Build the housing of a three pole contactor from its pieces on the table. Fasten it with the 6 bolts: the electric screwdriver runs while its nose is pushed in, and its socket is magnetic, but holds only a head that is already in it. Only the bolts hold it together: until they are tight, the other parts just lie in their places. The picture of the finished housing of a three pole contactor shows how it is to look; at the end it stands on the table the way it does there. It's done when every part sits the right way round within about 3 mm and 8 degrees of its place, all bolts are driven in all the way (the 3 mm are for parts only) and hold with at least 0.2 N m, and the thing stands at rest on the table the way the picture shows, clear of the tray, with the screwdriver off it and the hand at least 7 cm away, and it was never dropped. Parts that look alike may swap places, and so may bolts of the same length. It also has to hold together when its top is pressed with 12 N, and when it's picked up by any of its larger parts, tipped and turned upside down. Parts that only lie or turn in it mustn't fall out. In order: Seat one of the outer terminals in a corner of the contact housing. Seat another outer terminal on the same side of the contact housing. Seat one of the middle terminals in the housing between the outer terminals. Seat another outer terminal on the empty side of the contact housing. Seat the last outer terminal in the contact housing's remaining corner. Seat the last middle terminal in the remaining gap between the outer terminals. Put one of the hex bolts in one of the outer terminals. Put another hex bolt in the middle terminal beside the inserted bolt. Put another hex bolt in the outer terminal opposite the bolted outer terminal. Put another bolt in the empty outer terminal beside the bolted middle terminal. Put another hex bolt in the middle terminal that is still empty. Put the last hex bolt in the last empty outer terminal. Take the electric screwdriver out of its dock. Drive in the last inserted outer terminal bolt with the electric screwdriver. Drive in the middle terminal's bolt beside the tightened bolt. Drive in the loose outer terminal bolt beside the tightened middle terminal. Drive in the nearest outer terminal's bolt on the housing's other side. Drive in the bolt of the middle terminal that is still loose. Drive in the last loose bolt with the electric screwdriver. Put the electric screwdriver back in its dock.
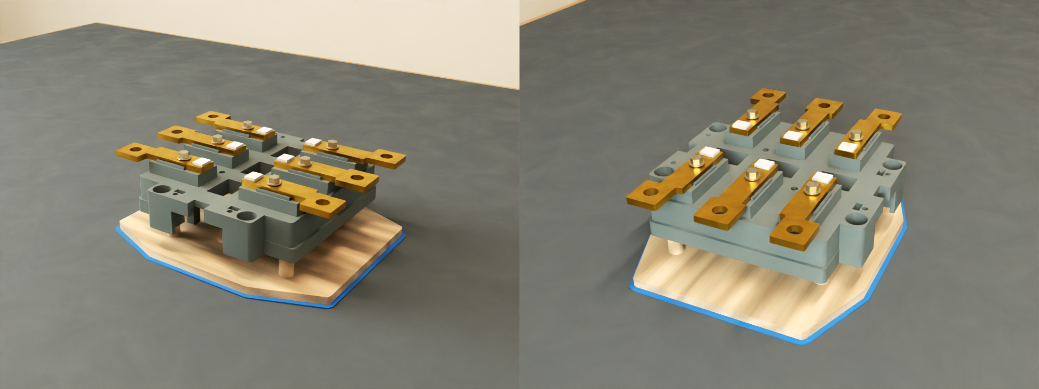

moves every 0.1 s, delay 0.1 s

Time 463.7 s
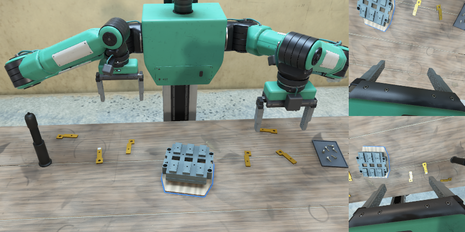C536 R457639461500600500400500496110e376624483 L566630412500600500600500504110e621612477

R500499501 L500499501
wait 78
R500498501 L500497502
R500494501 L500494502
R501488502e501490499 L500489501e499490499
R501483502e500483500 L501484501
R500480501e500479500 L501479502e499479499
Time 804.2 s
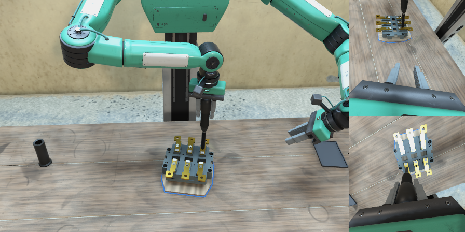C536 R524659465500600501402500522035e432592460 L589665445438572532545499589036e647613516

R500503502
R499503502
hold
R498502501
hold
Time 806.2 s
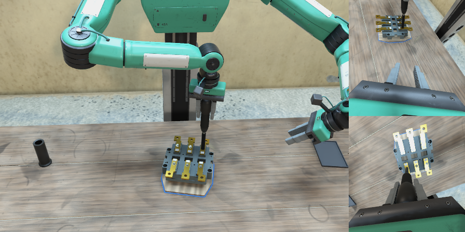C536 R524660465499600500402499522035e432593460 L589665445438572532545499589036e647613516

hold
R498503501
hold
hold
R499502501
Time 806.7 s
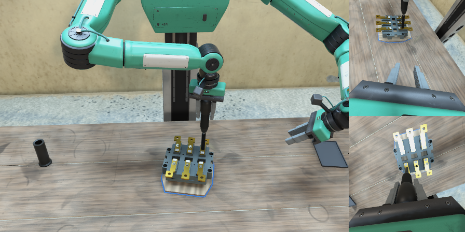C536 R524660465500600500402500522035e432593460 L589665445438572532545499589036e647613516

hold
hold
hold
Re501497499
hold
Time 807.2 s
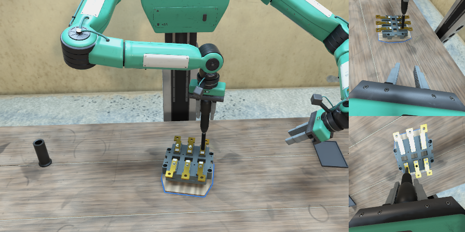C536 R524660465500600500402500522035e432593460 L589665445438572532545499589036e647613516

hold
hold
hold
hold
hold
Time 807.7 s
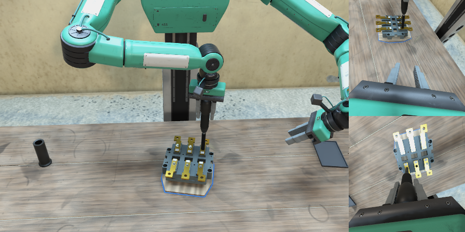C536 R524660465500600500402500522035e432592460 L589665445438572532545499589036e647613516

hold
hold
hold
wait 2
R498498501
R498494501
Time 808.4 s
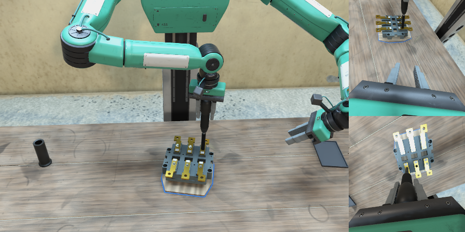C536 R524660465500600500402500522035e432592460 L589665445438572532545499589036e647613516

R494488501500500503500
R488482502500500507500
R483485503501500510500
R486495504501500508500
R490500502501500505500
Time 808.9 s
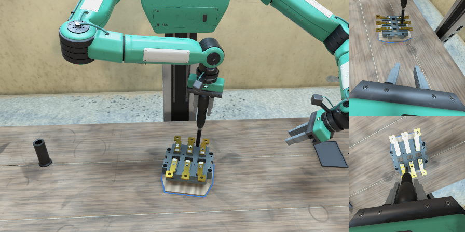C536 R520656466492600501403492522035e432588459 L589665444438572532545499589036e647613516

R495500501500500503500
hold
hold
hold
hold
hold
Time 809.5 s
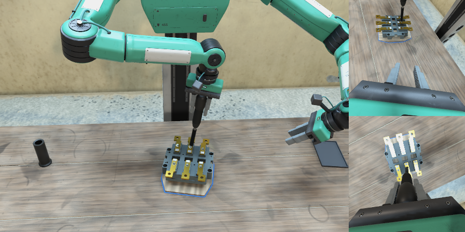C536 R518656466487599501403487522035e433587458 L589665444438572532545499589036e647613516

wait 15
R499501501
R499504502
R499504502
R499502501
hold
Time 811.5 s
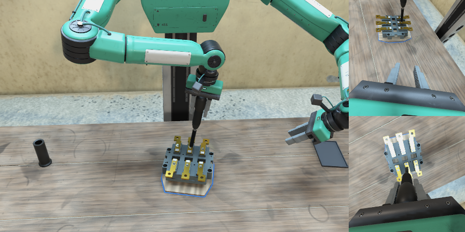C536 R518657466487599501403487522035e434588459 L589665444438572532545499589036e647613516

R498500501
R497500501
R496500502
R496500502
R496500502
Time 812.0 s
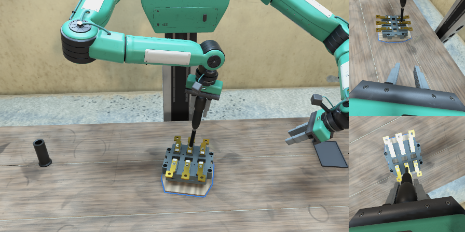C536 R518657466487599501403487522035e433588459 L589666444438572532545499589036e647613516

hold
R497499502
R495499502500500499500
R494499502500500498500
R492499502500500496500
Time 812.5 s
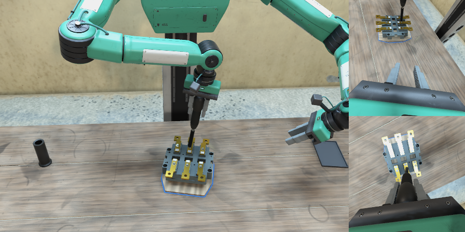C536 R516658467488599501403488522035e431588459 L589666444438572532545499589036e647613516

R490499502499500494500
R489500503499500494500
R490500503499500494500
R493500502
hold
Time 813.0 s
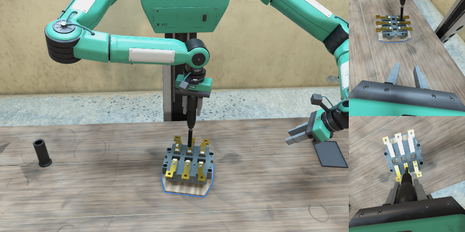C536 R512657467499600499402499522035e421589461 L589665445438572532545499589036e647613516

R499500501501500501500
hold
hold
hold
hold
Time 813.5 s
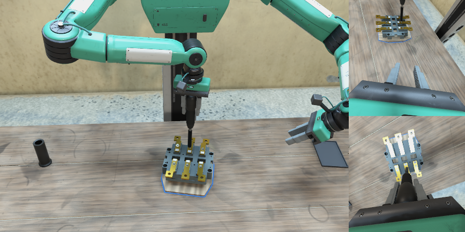C536 R512657467500600499402500522035e420589461 L589666444438572532545499589036e647613516

hold
hold
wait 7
R498497501
R498492501
R499483500500500500500
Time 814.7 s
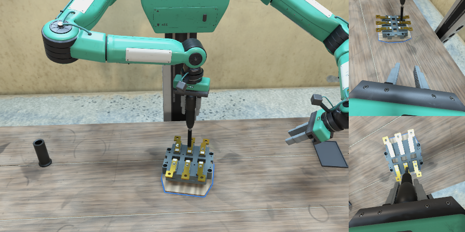C536 R512657467499600500402500522035e420589461 L589666444438572532545499589036e647613516

R501474500
R501471499
R501475497
R500483496
R499492497
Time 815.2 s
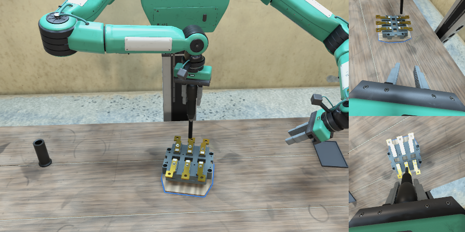C536 R512646466500600499402500522035e420583460 L589665445438572532545499589036e647613516

hold
hold
hold
hold
hold
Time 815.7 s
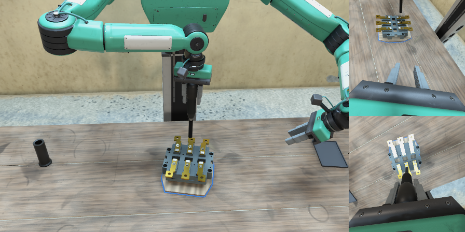C536 R512645465500600499402500522035e420582460 L589665444438572532545499589036e647613516

hold
hold
hold
hold
hold
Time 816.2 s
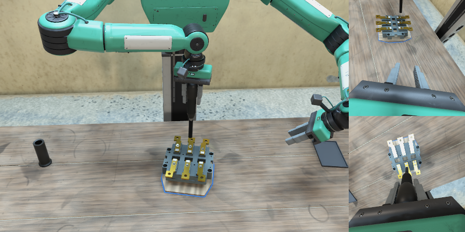C536 R512645465500600499402500522035e420582460 L589665444438572532545499589036e647613516

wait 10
R500499501
R503503502500500501500
R506509503500500503500
R511516504501500505500
R514522504501500507500
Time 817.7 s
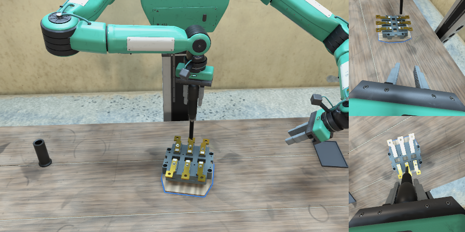C536 R514647466498600500402498522035e423583460 L589665444438572532545499589036e647613516

R510521503501500506500
R504515502500500504500
R500506502500500502500
R499501502
hold
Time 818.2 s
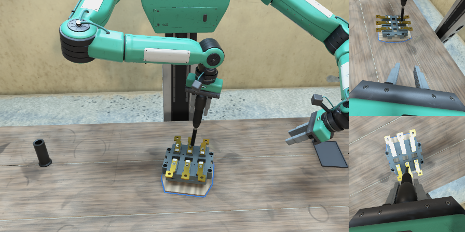C536 R518656467488599501403488522035e433587459 L589666444438572532545499589036e647613516

hold
hold
hold
hold
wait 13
R498501501
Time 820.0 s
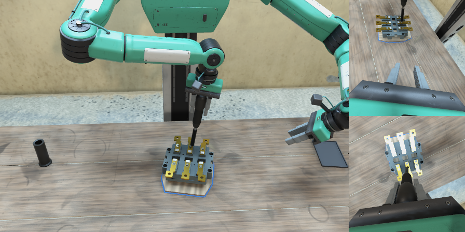C536 R518656467488599501403488522035e433587459 L589666444438572532545499589036e647613516

R497503501
R497503501
hold
R498501501
R498500501
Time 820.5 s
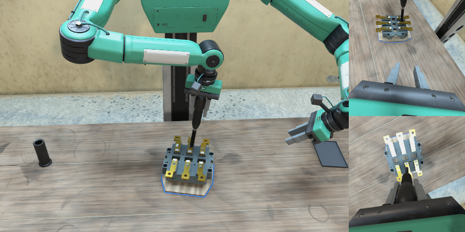C536 R518657467488599501403488522035e433588459 L589665445438572532545499589036e647613516

R497500501
R496500502
R496500502
R496500502
R496500501
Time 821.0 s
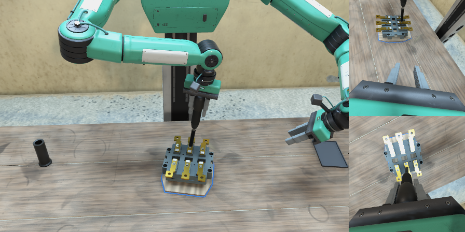C536 R517657467489599501403489522035e432588459 L589666444438572532545499589036e647613516

R495500502
R495499502500500499500
R493499502500500498500
R491499502500500496500
R489500502499500495500
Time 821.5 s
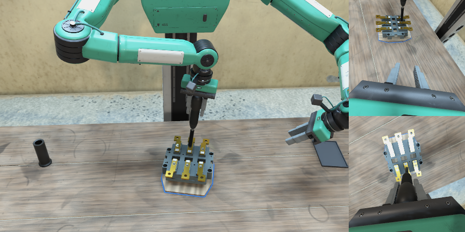C536 R515657467492600501403492522035e428588459 L589666444438572532545499589036e647613516

R489500502499500495500
R490500502499500495500
R493500502
hold
hold
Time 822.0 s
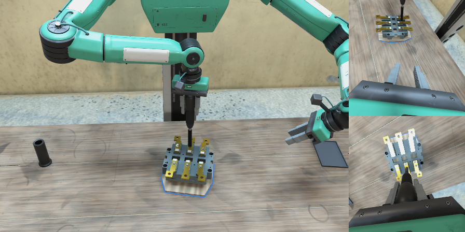C536 R511657468502600499402502522035e418589462 L589665445438572532545499589036e647613516

hold
hold
hold
hold
hold
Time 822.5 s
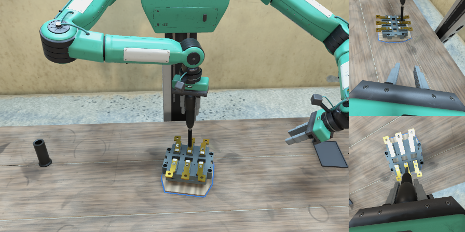C536 R511657468502600499402502522035e418589462 L589665444438572532545499589036e647613516

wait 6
R498500501
R500501500
R502502500
R502502500
hold
R499501501
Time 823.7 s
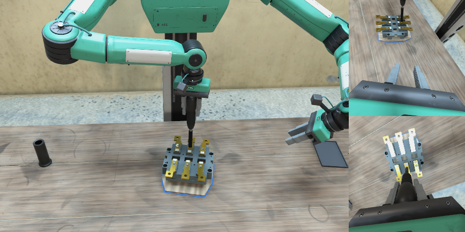C536 R512658467501600499402501522035e420590461 L589666444438572532545499589036e647613516

hold
R499502501
hold
R499502500
R499503501
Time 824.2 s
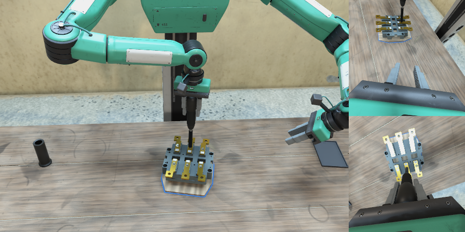C536 R512659467500600499402500522035e420590461 L589665445438572532545499589036e647613516

hold
R499502502
hold
R498502501
R498503500
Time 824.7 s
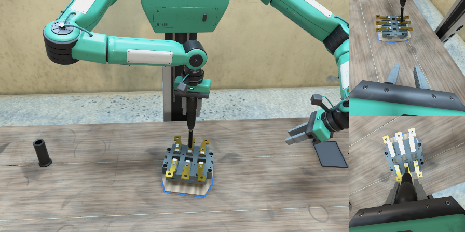C536 R512659468500600499402500522035e421590461 L589665445438572532545499589036e647613516

hold
R499502499
R499502499
hold
R500503501
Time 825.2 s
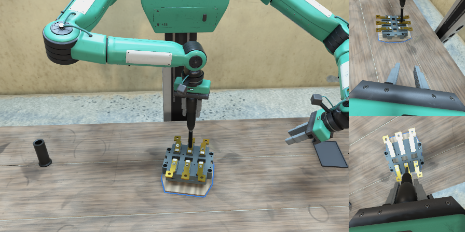C536 R512659467500600500402500521035e420590462 L589665445438572532545499589036e647613516

hold
R500502502
hold
R498502501
hold
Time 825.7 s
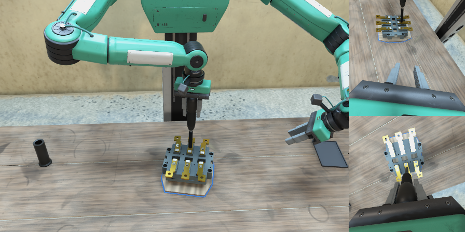C536 R513659467500600499402500522035e421590461 L589665444438572532545499589036e647613516

hold
R499503501
hold
hold
hold
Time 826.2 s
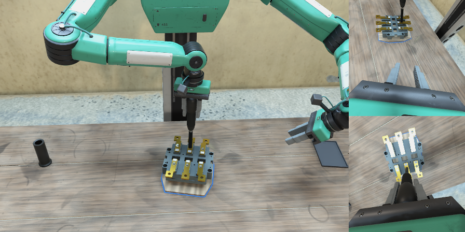C536 R512660467500600499402500522035e421590462 L589665445438572532545499589036e647613516

hold
hold
R499503501
hold
hold
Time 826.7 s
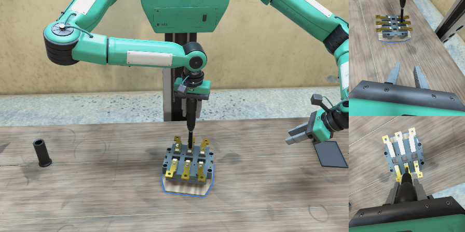C536 R512660467500600499402500522035e421591462 L589665445438572532545499589036e647613516

hold
hold
R499502500
hold
R499503501
